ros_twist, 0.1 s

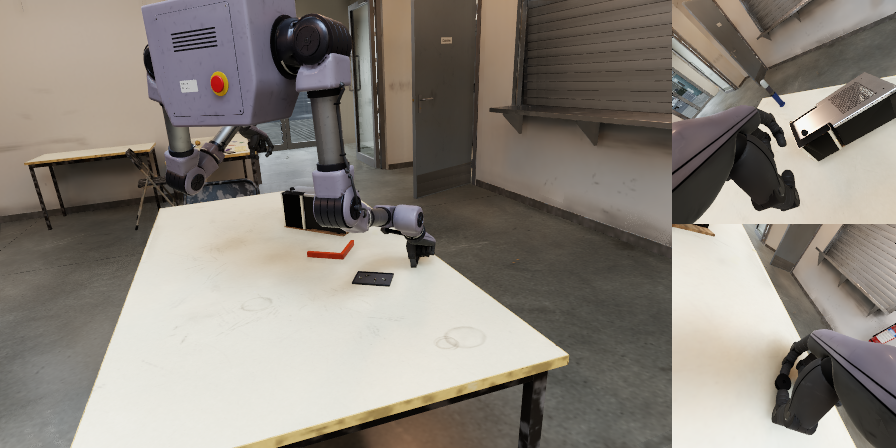R 429 -286 -2, 1 0 -100, 100 0 1, 8, tips 15 29 108, 22 59 109, 5 45 63, -12 43 56, -28 40 51. L 479 331 315, 0 0 -100, -100 0 0, 20, tips 15 -22 109, 23 -70 110, 5 -44 74, -11 -40 66, -27 -38 59. Base. Camera -776 -701 591, 82 48 -33, 48 -87 -7

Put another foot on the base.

right_twist: {linear: {x: 0.000, y: 0.000, z: 0.000}, angular: {x: 0.00, y: 0.00, z: 0.00}}
right_gripper: {position: 0.000}
right_thumb: {thumb_x: 0.000, thumb_y: 0.000, thumb_z: 0.000}
right_index: {index_x: 0.000, index_y: 0.000, index_z: 0.000}
right_middle: {middle_x: 0.000, middle_y: 0.000, middle_z: 0.000}
right_ring: {ring_x: 0.000, ring_y: 0.000, ring_z: 0.000}
right_little: {little_x: 0.000, little_y: 0.000, little_z: 0.000}
left_twist: {linear: {x: 0.000, y: 0.000, z: 0.000}, angular: {x: 0.00, y: 0.00, z: 0.00}}
left_gripper: {position: 0.020}
left_thumb: {thumb_x: 0.000, thumb_y: 0.000, thumb_z: 0.000}
left_index: {index_x: 0.000, index_y: 0.000, index_z: 0.000}
left_middle: {middle_x: 0.000, middle_y: 0.000, middle_z: 0.000}
left_ring: {ring_x: 0.000, ring_y: 0.000, ring_z: 0.000}
left_little: {little_x: 0.000, little_y: 0.000, little_z: 0.000}
cmd_vel: {linear: {x: 0.000, y: 0.000}, angular: {z: 0.00}}
